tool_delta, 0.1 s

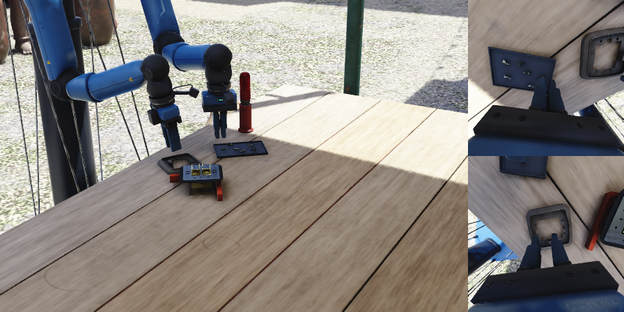R -182 677 1676, 15 99 7, 45 0 -89, 24. L -54 679 1760, 0 100 1, -99 0 -15, 8. Base. Camera 740, -1 39 92, 100 2 0

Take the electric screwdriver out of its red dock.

R500500500500500500500 L500500500500500500501 B500502500
